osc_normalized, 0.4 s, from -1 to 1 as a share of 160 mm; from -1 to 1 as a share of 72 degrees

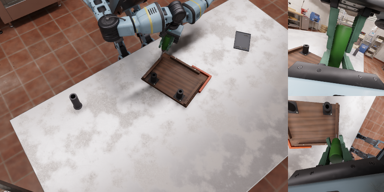R 480 -76 972, -12 -7 -99, -84 -53 14, 33. L 485 -93 938, 52 -85 1, -84 -52 14, 33. Base. Camera 1117 -696 1961, -39 29 -88, 59 81 1

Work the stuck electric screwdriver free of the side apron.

[0.019, 0.010, -0.005, -0.012, 0.013, -0.003, 1.00, 0.023, 0.017, -0.002, -0.012, 0.011, 0.003, 1.00, 0.000, 0.000, 0.000]
